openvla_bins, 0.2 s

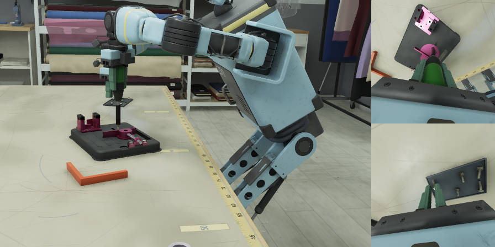R -341 -128 1994, -8 98 16, 30 -13 94, 11. L -225 -126 1488, -4 96 27, 61 -19 77, 36. Base. Camera 488, 4 -96 -28

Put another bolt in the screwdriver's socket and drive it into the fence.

128 128 128 128 128 128 25 127 129 129 128 128 128 0 128 128 128
